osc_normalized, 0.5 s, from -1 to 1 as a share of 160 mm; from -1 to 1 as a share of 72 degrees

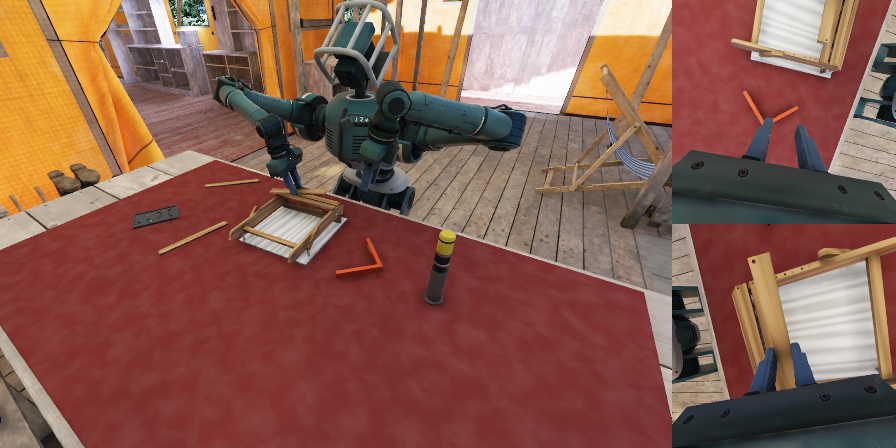R 368 -32 138, -16 22 -96, 99 10 -14, 21. L 393 244 248, -1 -24 -97, -100 -9 3, 32. Base. Camera 996 571 598, -67 -48 -57, -57 82 -2

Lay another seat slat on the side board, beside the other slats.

[-0.023, 0.043, -0.146, -0.156, 0.018, 0.023, 0.73, 0.023, 0.238, -0.022, 0.145, -0.002, 0.011, 0.42, 0.000, 0.000, 0.000]
